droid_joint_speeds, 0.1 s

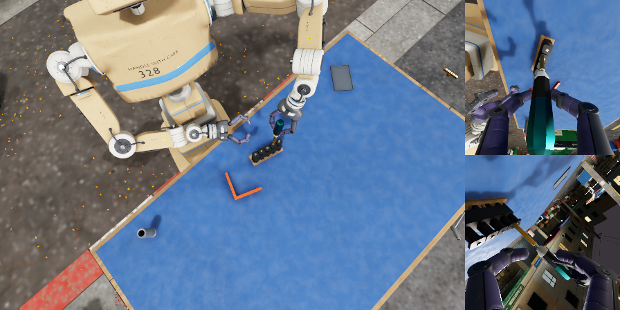R joints 52 4 -100 81 15 -9 14, 386 195 180, 35 92 -18, -56 36 74, 40, tips 0 -29 130, 0 28 131. L joints 112 46 -114 92 -60 23 -18, 461 274 245, 12 -34 -93, 93 36 -2, 23, tips 0 19 145, 0 -21 146. Torso joints 535. Base. Camera 715 -10 1136, -27 8 -96, 46 88 -5

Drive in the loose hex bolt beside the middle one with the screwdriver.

[0.00, 0.00, 0.00, 0.00, 0.00, 0.00, 0.00, 0.69, 0.000, 0.000, 0.000, 0.000, 0.000, 0.000, 0.01, 0.01, 0.01, 0.02, -0.01, 0.00, 0.01, 0.94, 0.000, 0.000, 0.000, 0.000, 0.000, 0.000, 0.000, 0.000, 0.000, 0.00]
